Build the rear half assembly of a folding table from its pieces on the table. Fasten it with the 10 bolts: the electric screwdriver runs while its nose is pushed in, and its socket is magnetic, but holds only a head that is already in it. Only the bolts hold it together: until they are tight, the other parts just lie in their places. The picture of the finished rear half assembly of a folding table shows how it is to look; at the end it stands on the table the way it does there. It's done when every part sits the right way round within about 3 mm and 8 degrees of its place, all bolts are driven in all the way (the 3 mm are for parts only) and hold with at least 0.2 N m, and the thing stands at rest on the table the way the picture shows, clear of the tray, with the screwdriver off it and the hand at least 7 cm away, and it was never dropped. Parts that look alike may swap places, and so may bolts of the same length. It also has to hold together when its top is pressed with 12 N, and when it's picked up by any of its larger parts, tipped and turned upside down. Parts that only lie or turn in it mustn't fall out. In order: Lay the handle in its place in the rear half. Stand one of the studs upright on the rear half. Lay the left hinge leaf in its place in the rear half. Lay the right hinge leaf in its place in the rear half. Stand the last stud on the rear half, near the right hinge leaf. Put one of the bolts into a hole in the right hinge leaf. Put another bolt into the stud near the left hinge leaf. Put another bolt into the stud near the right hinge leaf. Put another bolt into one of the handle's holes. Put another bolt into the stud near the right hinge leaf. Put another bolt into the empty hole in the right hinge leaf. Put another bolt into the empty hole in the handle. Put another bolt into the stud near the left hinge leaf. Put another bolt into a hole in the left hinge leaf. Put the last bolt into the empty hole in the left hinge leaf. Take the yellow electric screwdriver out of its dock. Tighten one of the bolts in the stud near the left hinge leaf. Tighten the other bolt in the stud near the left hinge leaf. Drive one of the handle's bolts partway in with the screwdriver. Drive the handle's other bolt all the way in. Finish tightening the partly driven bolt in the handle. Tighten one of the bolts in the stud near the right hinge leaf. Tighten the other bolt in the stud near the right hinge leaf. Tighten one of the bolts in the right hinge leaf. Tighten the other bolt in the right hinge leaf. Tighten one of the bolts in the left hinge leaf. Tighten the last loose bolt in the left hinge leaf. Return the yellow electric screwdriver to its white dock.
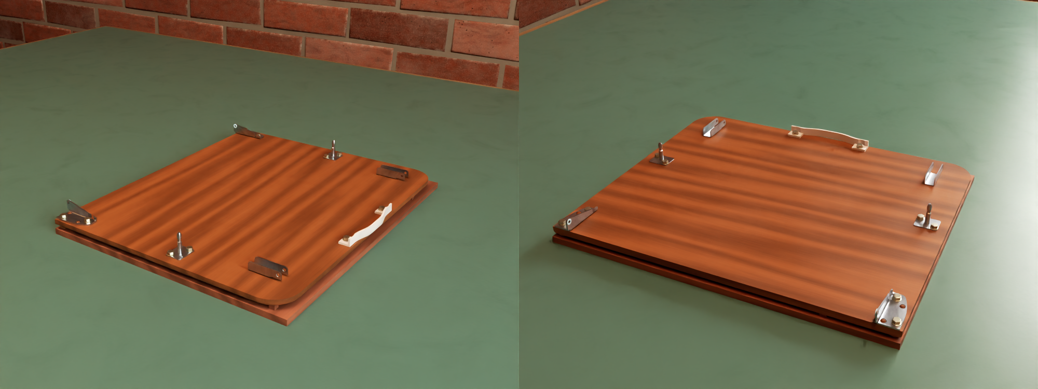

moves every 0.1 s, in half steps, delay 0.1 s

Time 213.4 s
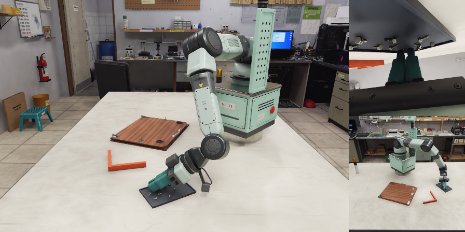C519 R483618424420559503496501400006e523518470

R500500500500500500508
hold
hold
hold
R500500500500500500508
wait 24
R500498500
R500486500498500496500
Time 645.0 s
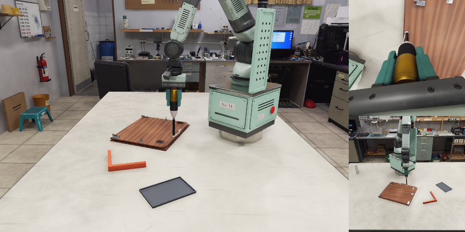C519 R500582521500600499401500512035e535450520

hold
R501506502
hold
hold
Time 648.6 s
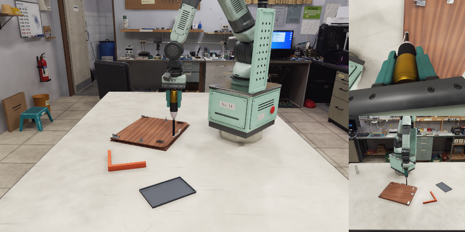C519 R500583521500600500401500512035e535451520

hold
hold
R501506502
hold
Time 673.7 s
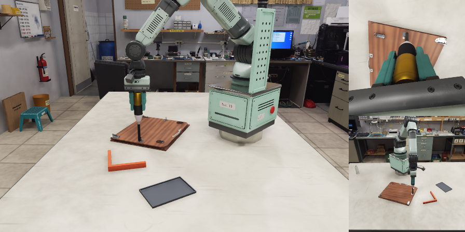C519 R464582506500600500400500498035e521465510

hold
R500500500
R500502500
R500506500
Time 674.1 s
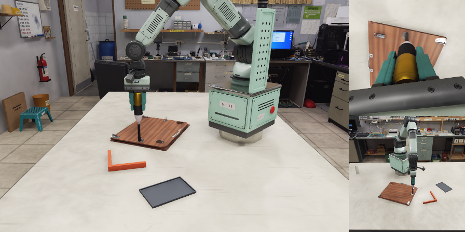C519 R464582506500600500400500498035e521465510

hold
hold
hold
R500506500
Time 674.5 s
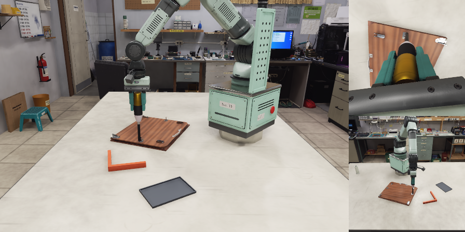C519 R464583506500600500400500498035e521465510

hold
hold
hold
R502506499
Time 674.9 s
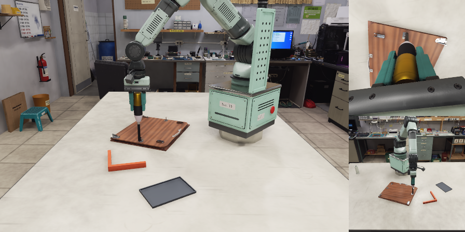C519 R464583506500600500400500498035e520465510

hold
hold
hold
R500506500
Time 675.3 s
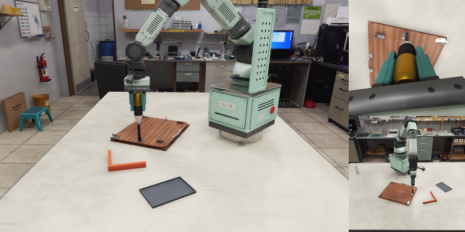C519 R464583506500600500400500498035e521465510

hold
hold
hold
R502506499
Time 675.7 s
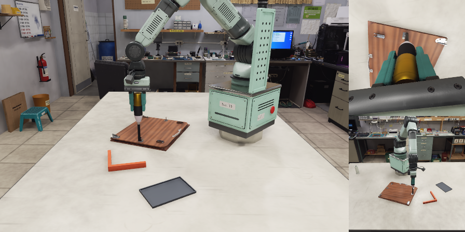C519 R464583506500600500400500498035e520465510

hold
R500506500
R500506500
hold
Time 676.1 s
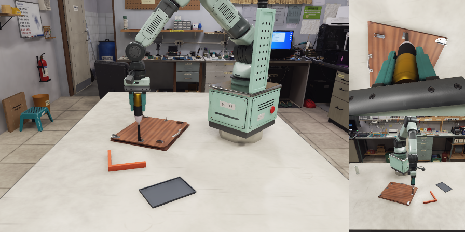C519 R464583506500600500400500498035e520465510

hold
hold
hold
R500506500
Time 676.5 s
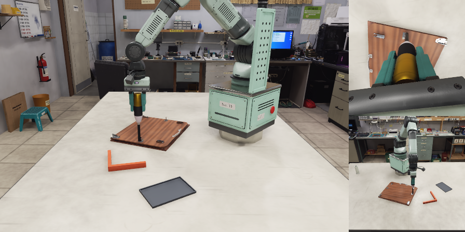C519 R464583506500600500400500498035e520466510

hold
hold
R502506499
hold
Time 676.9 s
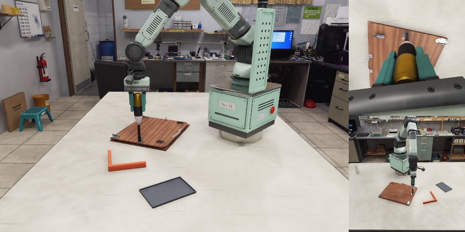C519 R464583506500600500400500498035e520466510

hold
R500506500
hold
hold
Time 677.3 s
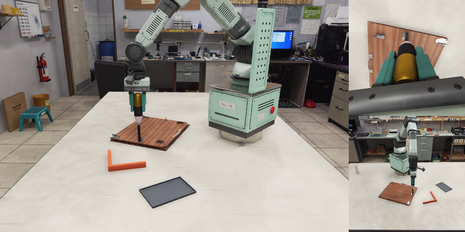C519 R464584506500600500400500498035e520466510

hold
hold
hold
hold
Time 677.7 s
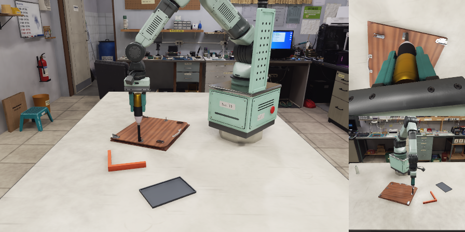C519 R464584506500600500400500498035e520466510

R500506500
hold
hold
R502506499
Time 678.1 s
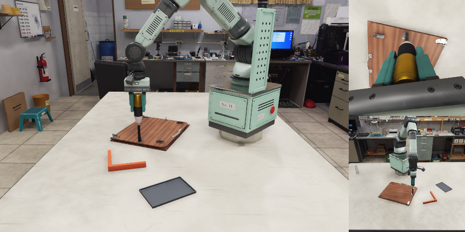C519 R464584506500600500400500496035e520466510

hold
hold
hold
hold
hold
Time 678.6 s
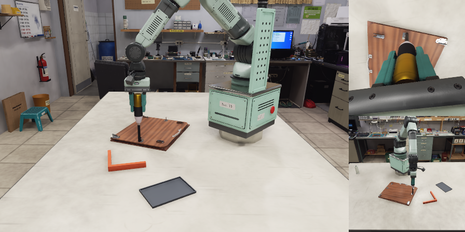C519 R464584506500600500400500497035e520466510

hold
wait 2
Re493502508
hold
R500506500
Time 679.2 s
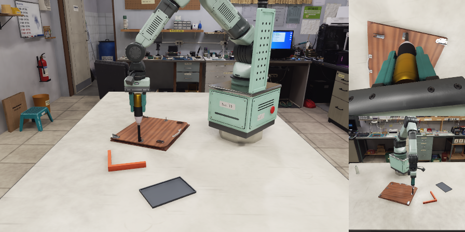C519 R464584506500600500400500497035e520466511

hold
R500504500500498500500
R500500500500494500500
R500498500500492500500
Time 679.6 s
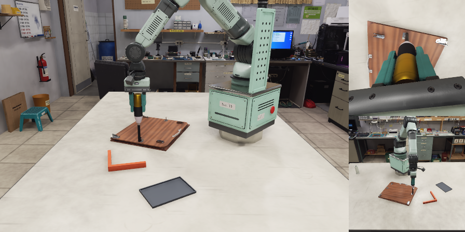C519 R464584506500600500400500497035e520466511

R502496499500490500500
R502494499500492500500
R500488500
R500486500
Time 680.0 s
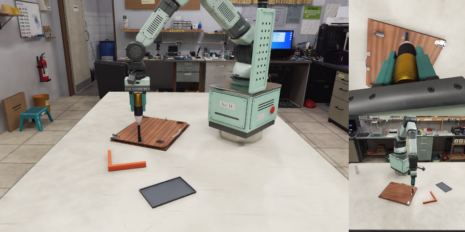C519 R464583506499600500400499491035e520465512

hold
hold
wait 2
R500496500
R500484500
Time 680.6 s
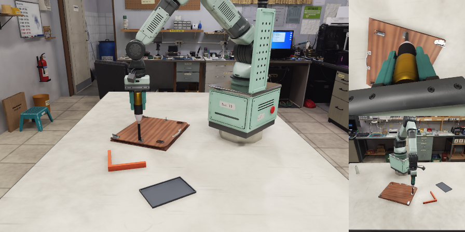C519 R464582506500600500400500490035e521464512

R499472503499500498500
R497472515494500494500
R496482531488500490500
R494494535488500490500
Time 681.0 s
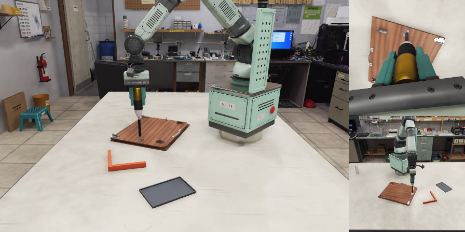C519 R464578507502600498400502490035e522462514

R495502532490500490500
R498504522493500490500
R497502515494500494500
R499500507
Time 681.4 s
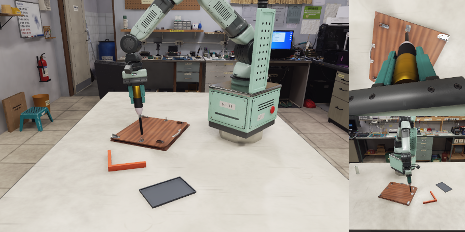C519 R463578514510599490401509490035e518464522

hold
hold
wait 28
R503498496502500504500
R509496491506500506500
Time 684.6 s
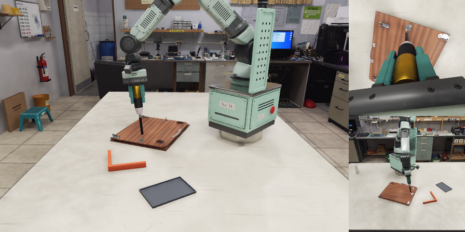C519 R463578514510599489401509490035e517464523

R515496485509498509500
R518496483511498512500
R515496485510500510500
R510496490508500507500
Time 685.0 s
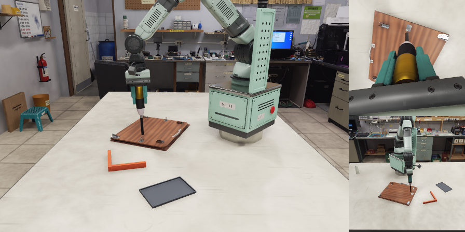C519 R466577512503600495401503489035e521461519

R506496494505500504500
hold
hold
hold
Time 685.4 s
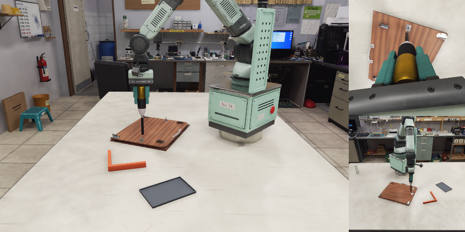C519 R467577510500600499401500490035e524460516

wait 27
R501502497
R502508492
R503514489
R501516493
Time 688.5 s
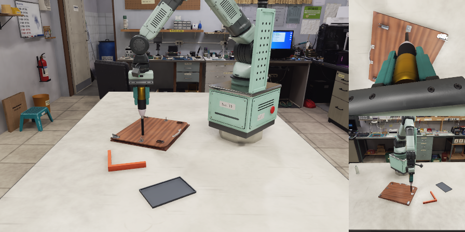C519 R468578509500600499401500490035e524460515

R499514498
R498510501
R501506502
hold
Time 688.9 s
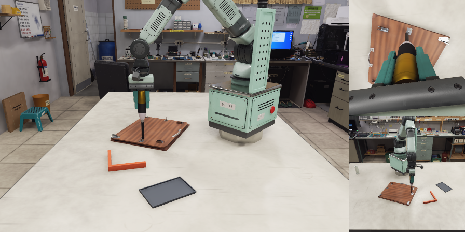C519 R468581508500600499401500490035e522462514

R500500500
R500500500
hold
R502500499
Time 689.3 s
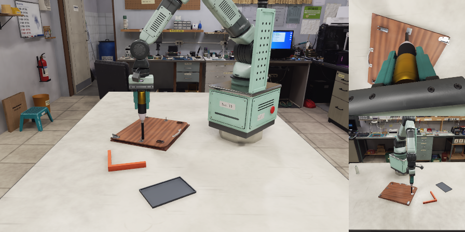C519 R468582509500600499401500490035e522462514

R501500497
hold
R497500499
hold
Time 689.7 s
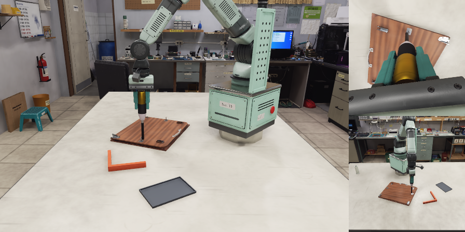C519 R468582508499600500401499490035e522462514

R498500501
R499500503
R501500502
hold
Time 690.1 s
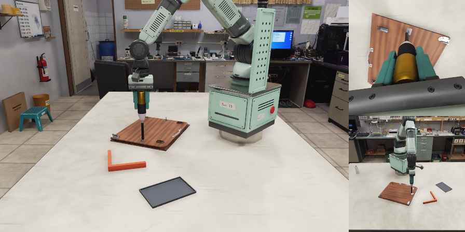C519 R467582509500600499401500490035e522462514

R502500499
hold
R500502500
hold
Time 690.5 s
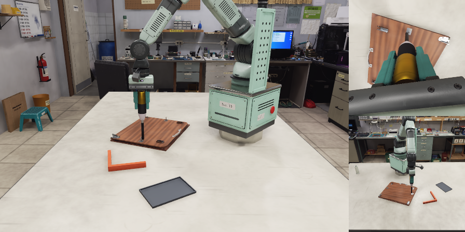C519 R468582509500600499401499490035e522462514

hold
hold
hold
hold
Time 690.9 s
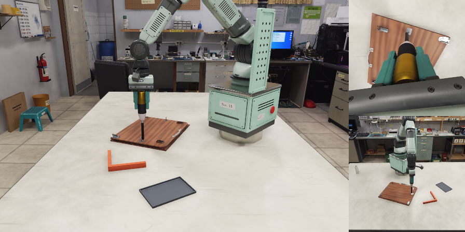C519 R468582509500600499401500490035e522462514

hold
hold
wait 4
R500504500
R500506500
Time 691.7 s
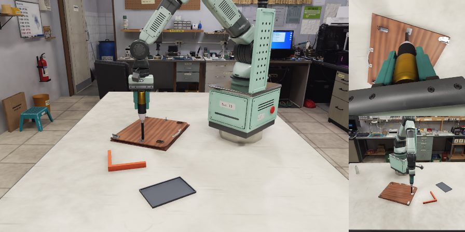C519 R468582509500600499401500490035e522462514

R500508500
hold
hold
R502506499
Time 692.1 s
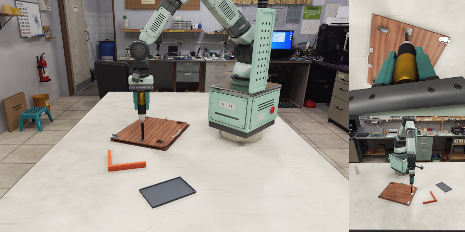C519 R467582509500600499401500490035e521463514

hold
R500502500
R500498500
hold
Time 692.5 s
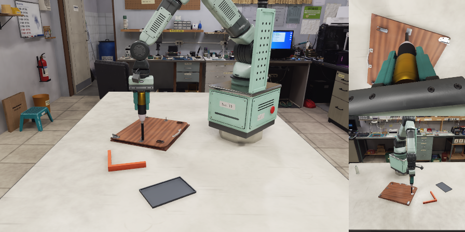C519 R467582508500600499401499490035e522463514

hold
hold
hold
hold
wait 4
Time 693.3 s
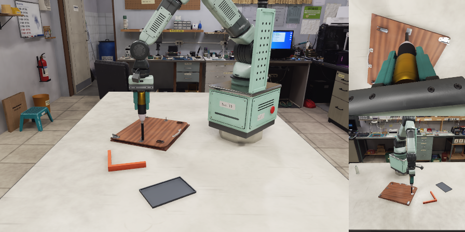C519 R467582508500600499401499490035e522463514

hold
R500504500
hold
R500504500
R500506500
hold
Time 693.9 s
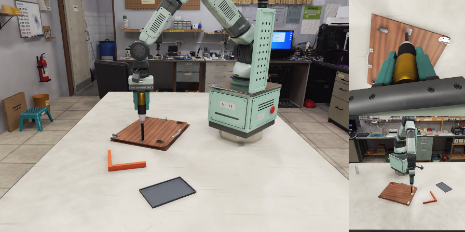C519 R467583508500600499401500490035e521463514

hold
hold
hold
R502506499
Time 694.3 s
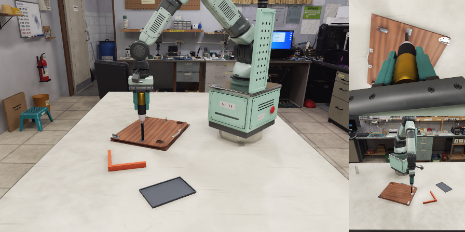C519 R467583508500600499401500490035e521463514

hold
hold
hold
R500506500
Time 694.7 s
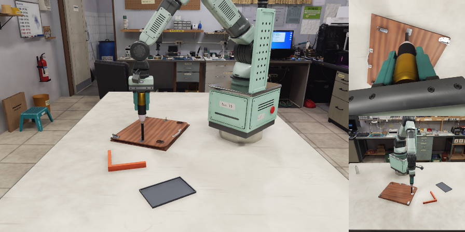C519 R467583508500600499401500490035e521463514

hold
hold
hold
hold
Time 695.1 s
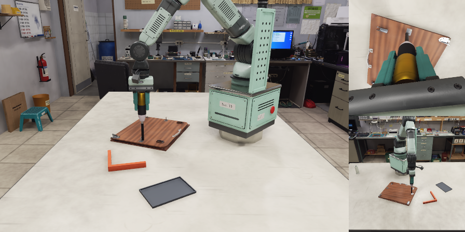C519 R467583508500600499401500490035e521463514

R500506500
hold
hold
hold
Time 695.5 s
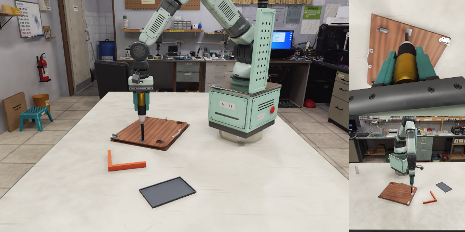C519 R467583508500600499401500490035e521463514

R502506499
hold
hold
R500506500
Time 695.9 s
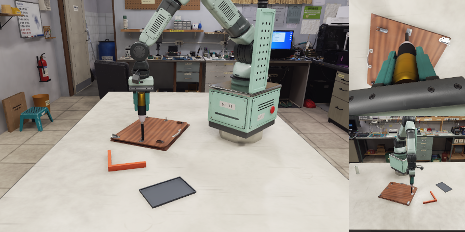C519 R467583508500600500401500490035e521463514

hold
hold
hold
hold
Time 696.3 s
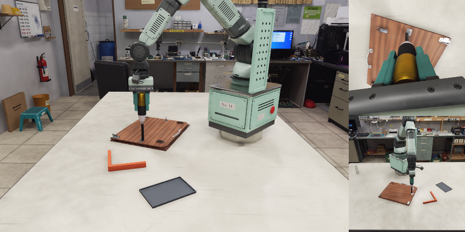C519 R467584508500600499401500490035e521463514

hold
R500506500
hold
hold
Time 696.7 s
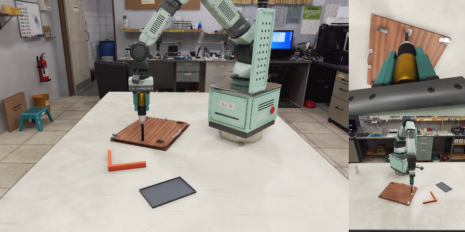C519 R467584508500600499401500490035e521463514

hold
R502506499
hold
hold
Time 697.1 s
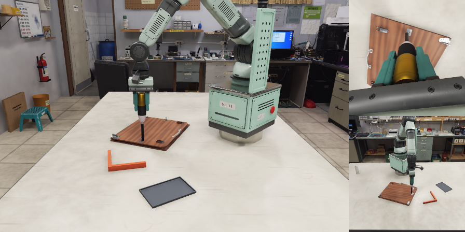C519 R467584508500600499401500490035e521463514

hold
R500506500
hold
hold
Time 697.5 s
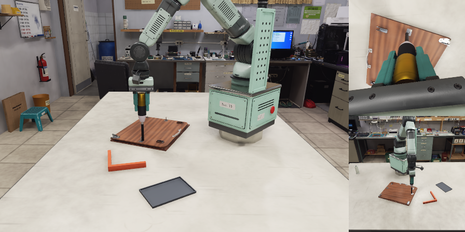C519 R467584508500600499401500489035e521463514

hold
hold
hold
hold
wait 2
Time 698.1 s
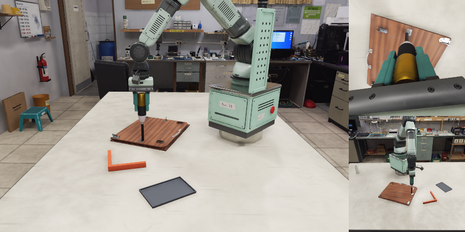C519 R467584508500600499401500490035e521464514

hold
hold
hold
hold
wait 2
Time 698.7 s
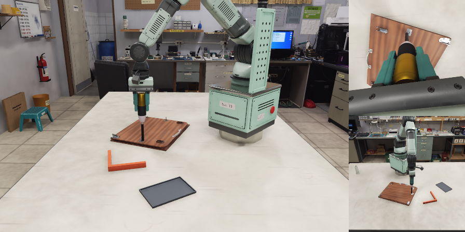C519 R467584508500600499401500490035e521464514

hold
R500504500500498500500
R502502499500494500500
R501498502500492500500
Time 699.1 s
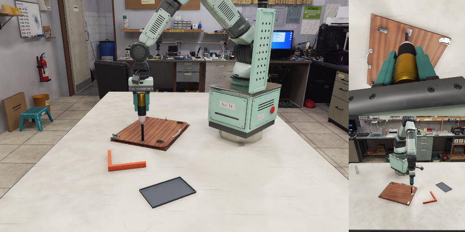C519 R467584508500600499401500489035e521464514

R501496502500492500500
R501494502500492500500
R500490500
R500486500
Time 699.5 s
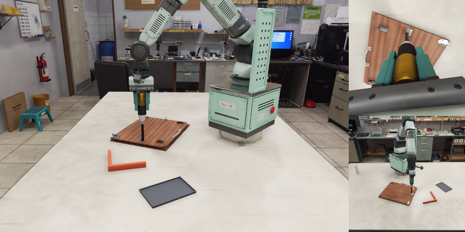C519 R468583508499600499401499483035e521463515

hold
hold
hold
hold
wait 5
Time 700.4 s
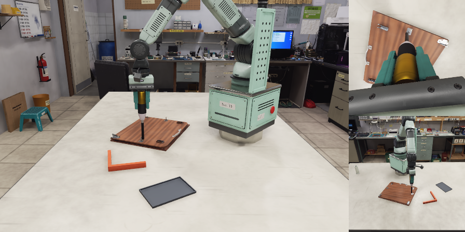C519 R468582508500600499402500483035e522462515

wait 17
R500496500
R500478500
R496460500
R463466511
R425482522
